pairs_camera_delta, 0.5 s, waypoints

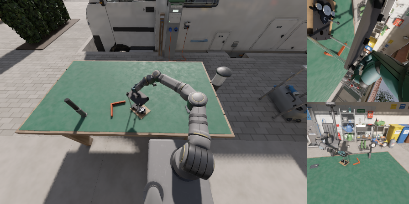R -157 -114 787, -73 -15 67, -51 78 -37, 0, tips 15 33 91, 16 44 92, 6 37 59. Base. Head 1 55. Camera 792, 0 -57 -82

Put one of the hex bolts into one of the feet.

position x=+6 y=+1 z=+1 rotation rx=+0.0 ry=-0.1 rz=-0.1 thumb thumb_x=+0 thumb_y=+1 thumb_z=-1 index index_x=+0 index_y=-2 index_z=-1 middle middle_x=+0 middle_y=+0 middle_z=+0 | base forward=+0 left=+0 turn_left=+0.0
